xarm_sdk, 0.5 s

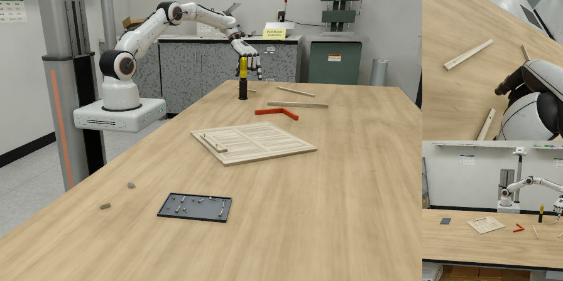R 489 597 841, 0 0 -100, 88 -47 0, 95, tips 21 -14 176, 21 144 178, 9 62 105, -14 57 94, -30 56 85. Base. Camera 859 -1297 1167, -28 90 -34, 96 29 -1
arm.set_servo_cartesian([488.5, 597.3, 840.7, 179.7, 0.1, 62.2])
arm.set_gripper_position(594)
arm.move_thumb(21.4, -13.5, 175.9)
arm.move_index(21.4, 144.2, 177.6)
arm.move_middle(9.0, 62.0, 105.4)
arm.move_ring(-13.9, 57.2, 94.0)
arm.move_little(-30.3, 55.9, 85.1)
base.move(0.0, 0.0, 0.0)

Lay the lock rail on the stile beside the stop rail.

arm.set_servo_cartesian([485.8, 582.9, 817.3, 179.8, 0.1, 59.1])
arm.set_gripper_position(593)
arm.move_thumb(21.3, -13.2, 176.5)
arm.move_index(21.4, 146.4, 177.2)
arm.move_middle(8.2, 61.9, 105.2)
arm.move_ring(-13.7, 57.3, 93.9)
arm.move_little(-30.2, 55.9, 85.2)
